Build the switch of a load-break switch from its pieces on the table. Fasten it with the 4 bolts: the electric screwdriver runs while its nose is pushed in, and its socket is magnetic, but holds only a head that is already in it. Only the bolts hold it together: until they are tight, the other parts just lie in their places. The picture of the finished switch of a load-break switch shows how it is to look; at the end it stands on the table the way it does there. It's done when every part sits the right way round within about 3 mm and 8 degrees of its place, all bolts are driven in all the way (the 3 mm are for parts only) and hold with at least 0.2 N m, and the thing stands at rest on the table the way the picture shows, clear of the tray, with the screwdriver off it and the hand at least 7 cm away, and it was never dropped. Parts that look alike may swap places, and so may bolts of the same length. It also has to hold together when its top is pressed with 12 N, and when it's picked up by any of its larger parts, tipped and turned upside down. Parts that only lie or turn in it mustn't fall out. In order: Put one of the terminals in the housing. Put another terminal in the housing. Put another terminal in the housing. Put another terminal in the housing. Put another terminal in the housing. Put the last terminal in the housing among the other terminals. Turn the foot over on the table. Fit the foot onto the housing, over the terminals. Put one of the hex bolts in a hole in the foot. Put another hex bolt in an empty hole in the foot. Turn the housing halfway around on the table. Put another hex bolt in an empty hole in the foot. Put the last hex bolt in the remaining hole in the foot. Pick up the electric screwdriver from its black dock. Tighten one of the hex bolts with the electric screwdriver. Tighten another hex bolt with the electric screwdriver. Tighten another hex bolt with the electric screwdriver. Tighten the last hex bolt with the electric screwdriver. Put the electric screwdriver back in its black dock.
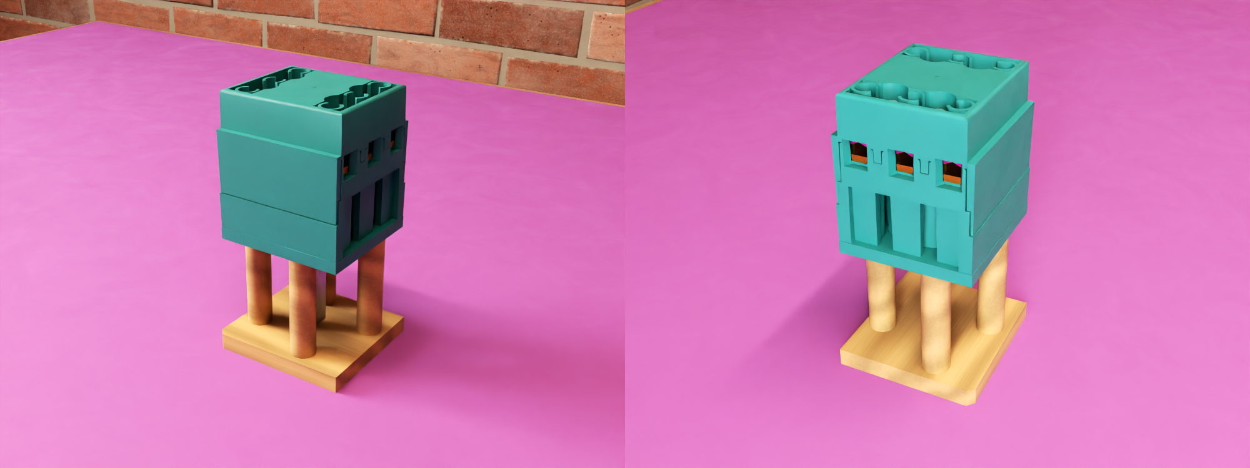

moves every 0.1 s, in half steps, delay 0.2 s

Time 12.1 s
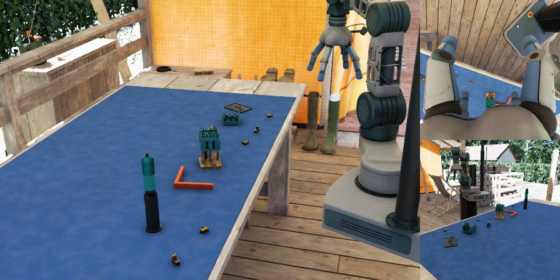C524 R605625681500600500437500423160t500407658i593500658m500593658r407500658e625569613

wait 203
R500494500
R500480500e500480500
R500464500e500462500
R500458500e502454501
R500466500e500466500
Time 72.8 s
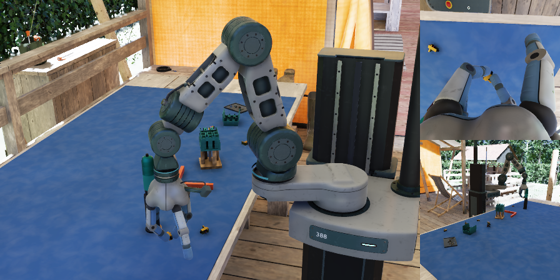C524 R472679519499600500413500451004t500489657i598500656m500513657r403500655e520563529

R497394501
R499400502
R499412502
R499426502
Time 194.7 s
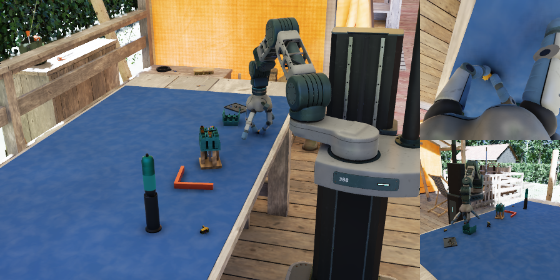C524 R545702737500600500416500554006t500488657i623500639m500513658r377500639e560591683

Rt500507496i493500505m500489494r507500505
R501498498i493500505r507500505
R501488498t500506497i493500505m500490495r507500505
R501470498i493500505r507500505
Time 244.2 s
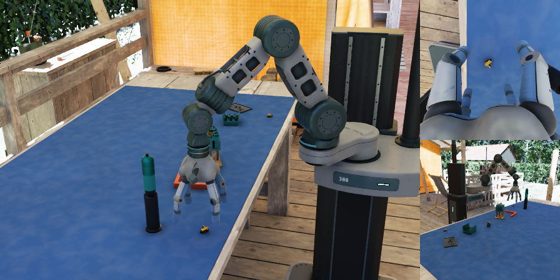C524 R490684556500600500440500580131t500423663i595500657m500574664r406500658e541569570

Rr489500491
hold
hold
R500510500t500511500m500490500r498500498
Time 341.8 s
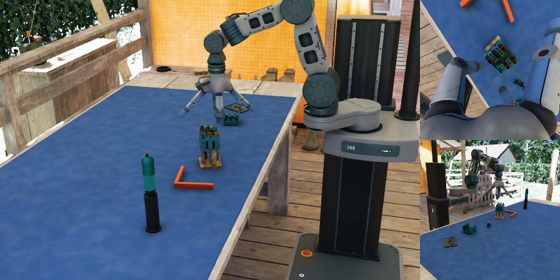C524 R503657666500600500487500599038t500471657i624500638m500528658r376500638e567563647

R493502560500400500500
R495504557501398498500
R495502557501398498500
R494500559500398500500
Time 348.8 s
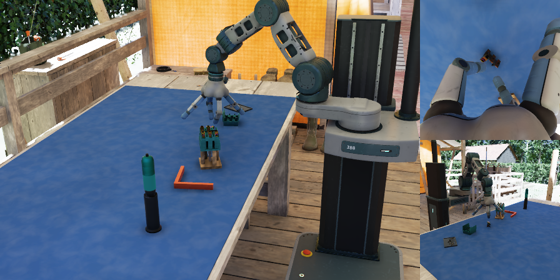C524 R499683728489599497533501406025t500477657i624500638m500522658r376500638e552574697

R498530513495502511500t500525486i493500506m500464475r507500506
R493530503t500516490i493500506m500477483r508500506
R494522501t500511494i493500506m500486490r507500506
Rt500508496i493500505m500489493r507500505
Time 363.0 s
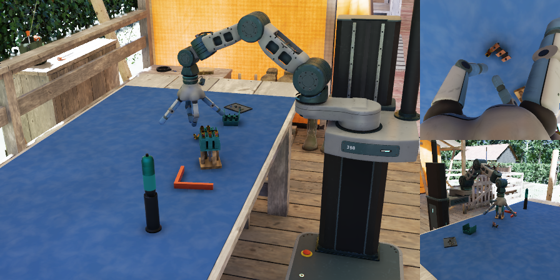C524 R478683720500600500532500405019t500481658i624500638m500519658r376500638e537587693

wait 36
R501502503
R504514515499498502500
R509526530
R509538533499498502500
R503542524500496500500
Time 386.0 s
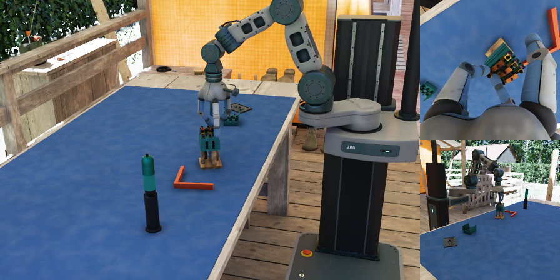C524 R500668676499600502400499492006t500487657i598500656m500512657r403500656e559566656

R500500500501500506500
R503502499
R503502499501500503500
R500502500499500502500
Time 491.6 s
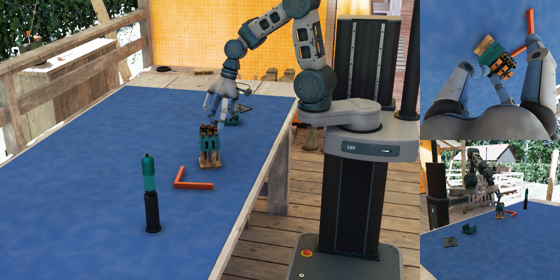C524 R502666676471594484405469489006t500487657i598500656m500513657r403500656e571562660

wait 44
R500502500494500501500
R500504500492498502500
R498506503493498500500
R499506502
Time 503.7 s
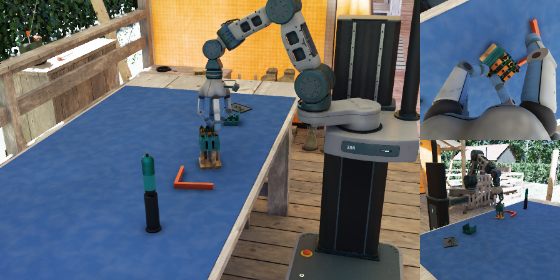C524 R500668675498598482401496490009t500485657i598500656m500513657r403500656e558567665

R500496500t500501499
R503486499
R499478497503500499500t500487500i510500495m500515501r490500495
R491476496506500499500t500474500i515500491m500528500r485500491
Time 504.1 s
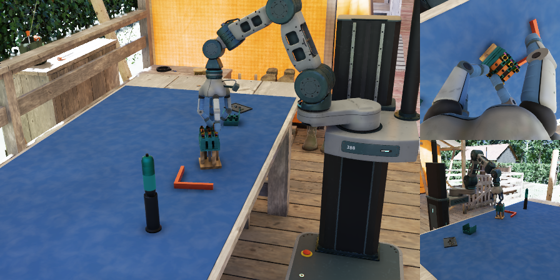C524 R500668675498598482401496490010t500485657i598500656m500514657r403500656e558567665

R473476494513500499500t500477501i515500491m500524500r481500488
R455476491520500499500i514500490m500514500r483500488
R448476487523500498500t500497501i510500492r487500490
R456480487518500498500i508500494
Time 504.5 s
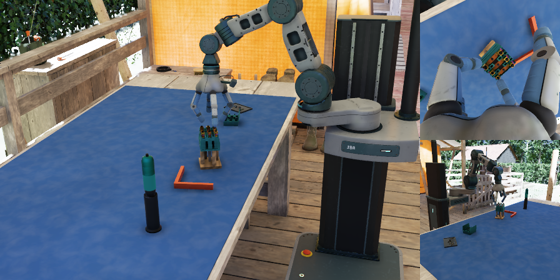C524 R497663675498599488401497490056t500462657i611500648m500538657r387500647e559566662

R471486493513502499500r496500496
Ri503500498
Ri503500497
Ri503500498r499500499
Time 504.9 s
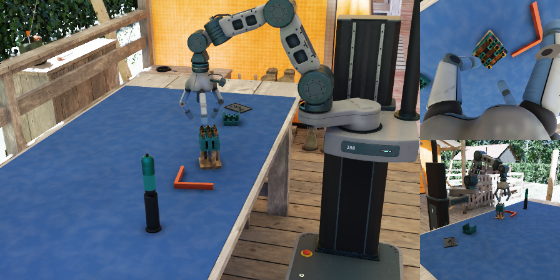C524 R489659673500600500400499490059t500461658i621500641m500539658r377500639e555568657

hold
hold
hold
hold
hold
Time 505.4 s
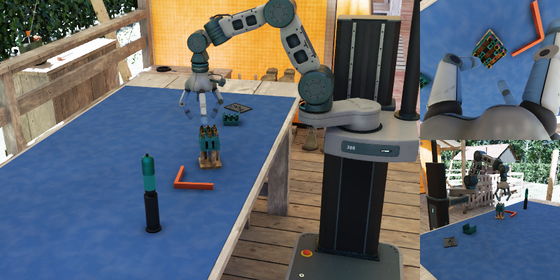C524 R489659673499600500400499490059t500461658i624500638m500539658r376500638e554568657

hold
hold
R498500499
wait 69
R502492504t500490500m500510500
R504476512500504500500t500483500m500517500
R513468535500516500500
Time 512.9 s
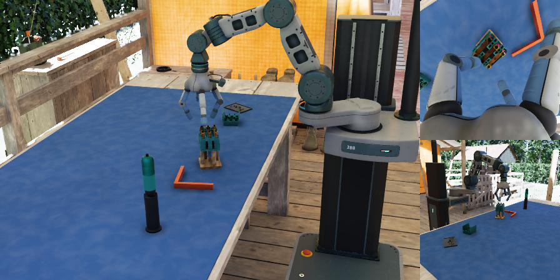C524 R489659673499600500400499490060t500461658i624500638m500540658r376500638e554568657

R525478570500534500500
R534492596500548500500
R536500604500552500500
R533502602501554498500
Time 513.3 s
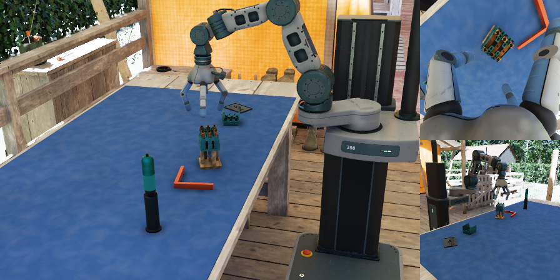C524 R492654683499600500400499507092t500444658i624500638m500555658r376500638e557567659

R532502603501554498500
R531502605500554500500
R533500604500552500500
R534498603500552500500
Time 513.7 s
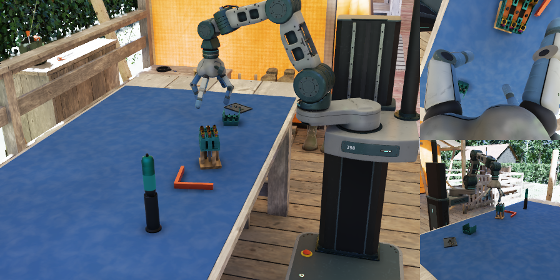C524 R499655705500600501410500544093t500444658i624500638m500556658r376500638e558567668

R533500604500552500500
R535500606500554500500
R537500607500554500500
R535498606502552501500
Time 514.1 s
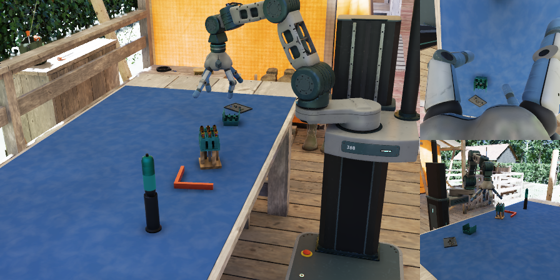C524 R506655726500600500433500574093t500444658i624500638m500556658r376500638e558569679

R533500604503552499500
R533502604501554498500
R534504607500554500500
R535508606502552501500
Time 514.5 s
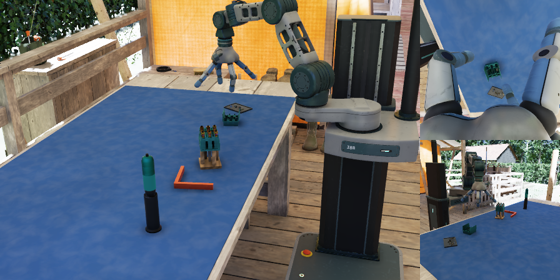C524 R513654748500600500466500594093t500444658i624500638m500556658r376500638e558572692

R531518598502550501500
R522542578502542501500
R516576552502526501500
R509592526502512501500
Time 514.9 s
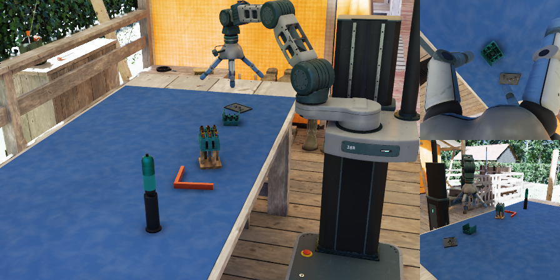C524 R519657769501600500503500600093t500444658i624500638m500556658r376500638e558579708

R504590505
R499574497502500501500
R501556496
R498534499
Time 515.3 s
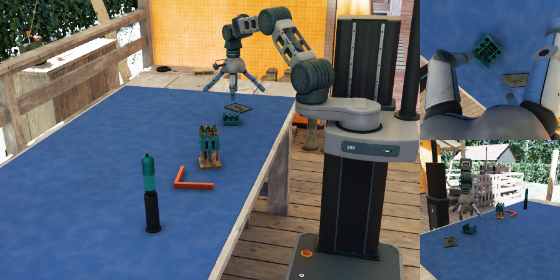C524 R521675774500600500512500599093t500444658i624500638m500556658r376500638e557587715

R498516499
hold
hold
hold
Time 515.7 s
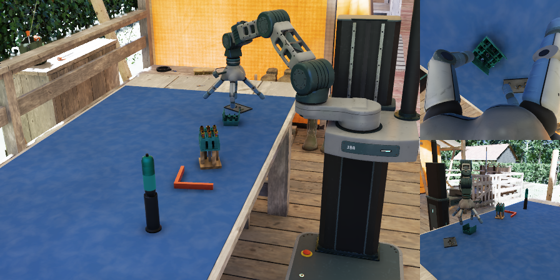C524 R521681774500600501512499599093t500444658i624500638m500556658r376500638e556589717

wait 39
R489506495
R473516487
R460530480
R459542479500502500500
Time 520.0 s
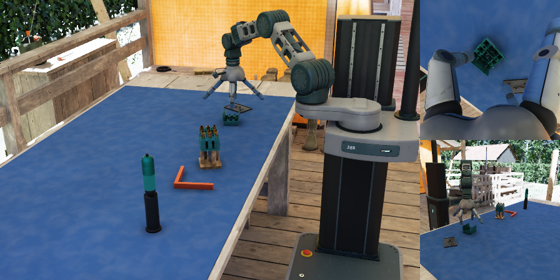C524 R520682773500600501512499599093t500444658i624500638m500556658r376500638e556589716

R470552487
R489558495
R502554501
R503546502
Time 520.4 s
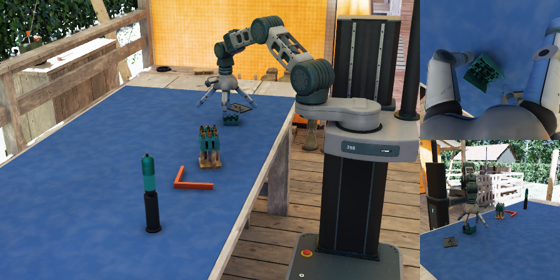C524 R512691770501600500513500599093t500444658i624500638m500556658r376500638e551595716

R502536501
R499528502
R500516500
R500506500
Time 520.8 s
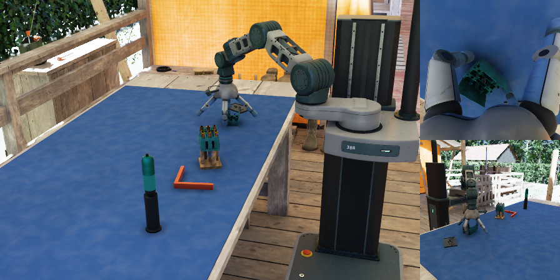C524 R513700770500600500513500599093t500444658i624500638m500556658r376500638e549600718

hold
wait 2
Rt500506500m500494500
Rt500512500m500488500
Rt500512500m500488500
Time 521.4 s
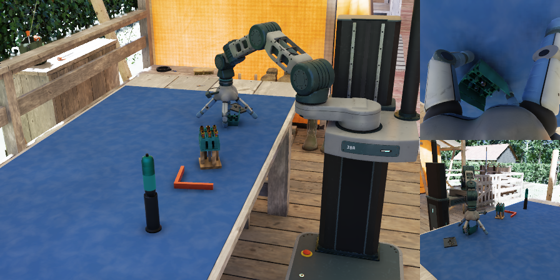C524 R513702770500600501513499599093t500444658i624500638m500556658r376500638e549601719

Rt500513500m500488500
Rt500513500m500487500
Rt500502499i499500501m500497499r502500502
Ri498500502r504500503
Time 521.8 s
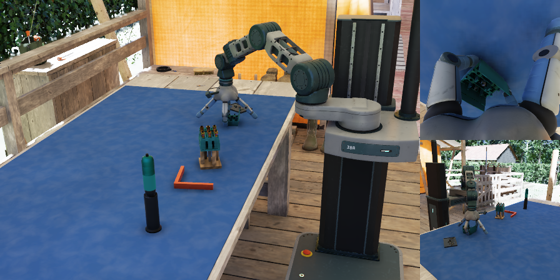C524 R513702770500600501513499599071t500456659i624500638m500546658r376500638e549601719

Ri497500502r505500504
Ri497500502r504500504
Ri497500502
Ri496500503r502500502
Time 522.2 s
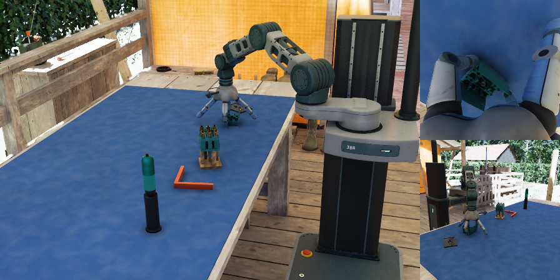C524 R513702770500600501513499599072t500455658i622500640m500546658r380500641e549601719

Ri498500502r501500501
Rr499500499
Ri499500501r499500499
R503494499r499500499
R506484499
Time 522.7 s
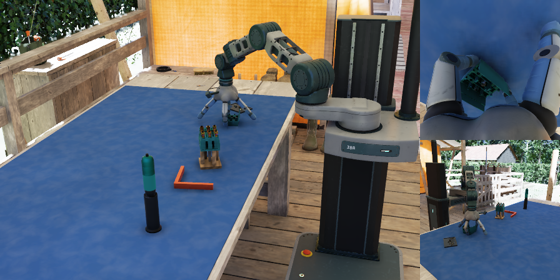C524 R513702770500600501513499599072t500455658i618500643m500546658r381500643e549601719

R509474497r502500501
R509470497
R509470497
R507470497
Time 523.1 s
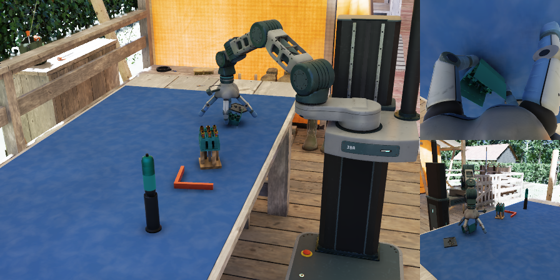C524 R514698770500600501513499599072t500455658i618500643m500546658r382500643e550599718

R506470499502494497500
R507472497506486492500
R505472496510472485500
R503476495515454474500
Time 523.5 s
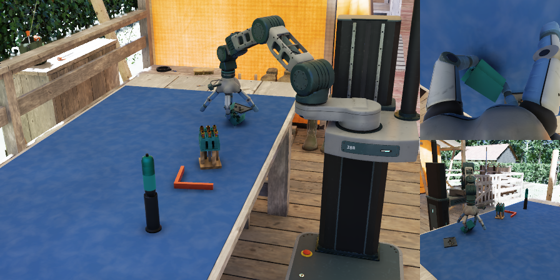C524 R516692770501600502510498599072t500455658i618500643m500546658r383500644e551595716

R502480497520440463500
R501480496521432454500
R501480496517432449500
R502480497514440451500
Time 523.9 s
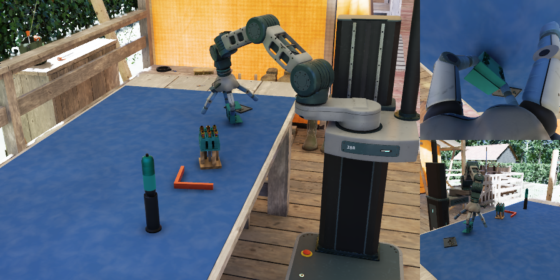C524 R517688770517597516474489596072t500455658i618500643m500546658r383500644e546592710

R503486499509454458500
R501490498505468467500
R501494498504478476500
hold
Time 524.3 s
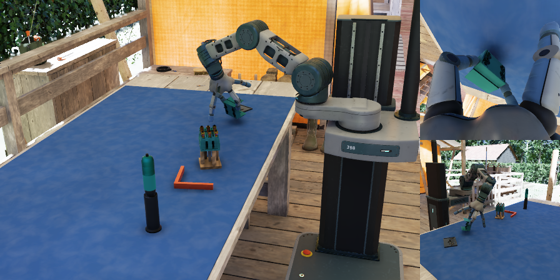C524 R517684770536587534437496577072t500455658i617500643m500546658r383500644e536596704

hold
hold
hold
hold
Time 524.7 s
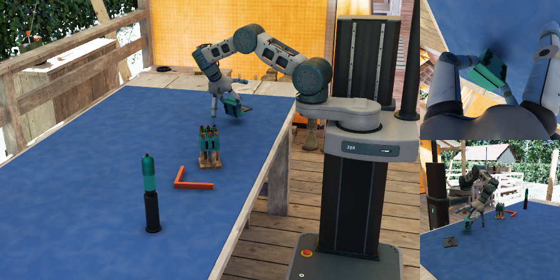C524 R518683770539584538431499573072t500455658i617500643m500546658r383500644e533599703

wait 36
Rt500503499m500494498
Rt500507498i497500503m500489497r502500502
Rt500510497i493500505m500484496r505500504
Ri493500505r507500505
R500500500499500502500t500509498i493500505r507500505
R499500502494500506500i493500505r507500505
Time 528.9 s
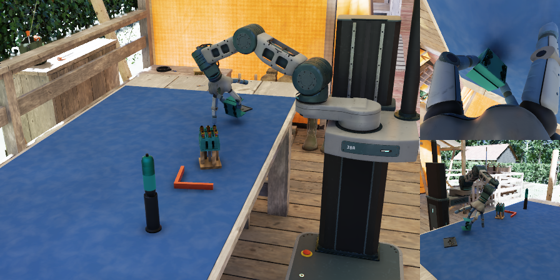C524 R518683770540584538432499573070t500456657i615500646m500545657r385500645e533599703

R501502503489500512500i493500504r507500504
R504502505482500519500i496500503r507500504
R505500503477500523500i498500501r507500504
R505500503475500526500i498500501r507500504
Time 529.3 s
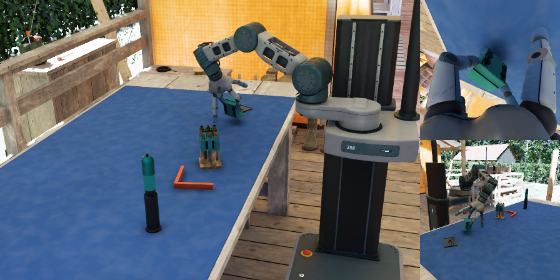C524 R517684770536587534432500573070t500457657i606500652m500545657r393500651e535597704

R505502503473500530500i500500499
R502502504473500530500i499500500
R502502504473500530500i497500501
R502502504473500530500i494500503
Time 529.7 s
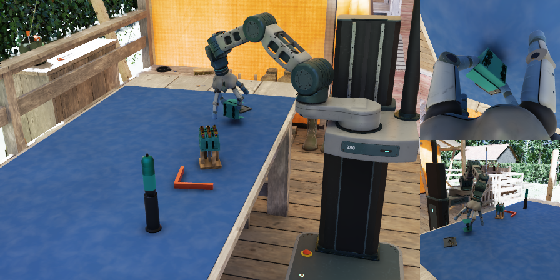C524 R518685770520596519432500573070t500457657i604500653m500545657r401500655e544590709

R507502504472500531500i494500503
R508504506472500531500
R507504507472500531500
R506504506473500530500
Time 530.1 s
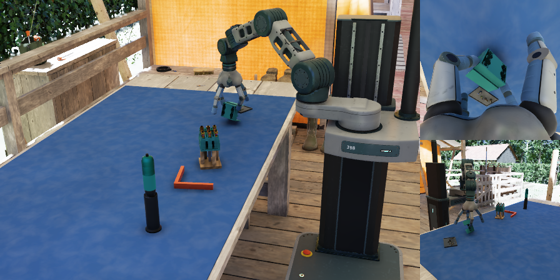C524 R518685770501600501432500573069t500457657i599500655m500545657r402500656e555588717

R506504506473500530500
R507504504472498531500
R507504504472498531500
R507506504473500530500
